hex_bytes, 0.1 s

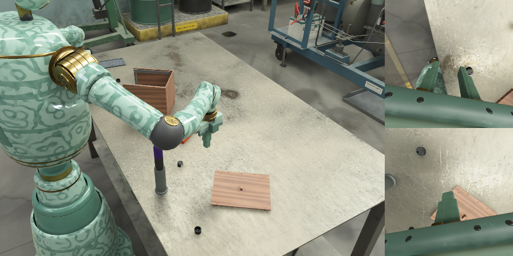R 47 816 1007, 0 100 -1, 75 0 66, 0. L -563 839 1603, 0 100 -1, 100 0 9, 36. Base. Camera 1711, 0 59 80, 100 1 0

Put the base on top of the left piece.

79E81282780180088EFF3800800800800800800AB1800800800
